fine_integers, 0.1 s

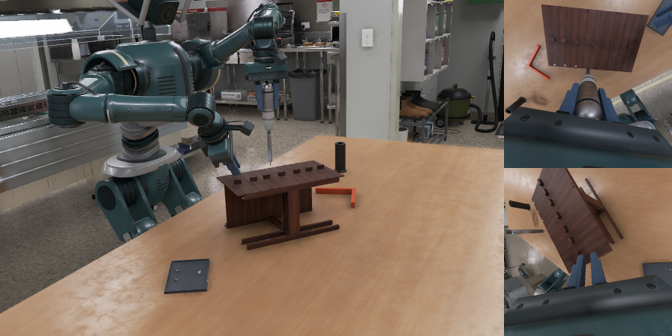R 472 -240 222, 1 57 -82, 46 -73 -51, 11. L 454 -24 340, 0 0 -100, -72 -69 0, 34. Base. Camera 1140 -1267 595, -49 82 -29, 86 50 -5
47151,-24008,22227,-24699,-5984,-1983,1132,45364,-2385,34024,-28889,12317,-55,3373,0,0,0

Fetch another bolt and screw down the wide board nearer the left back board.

46252,-28176,20687,-26209,-2163,-597,1132,45363,-2384,33824,-28892,12316,-68,0,3,18,0
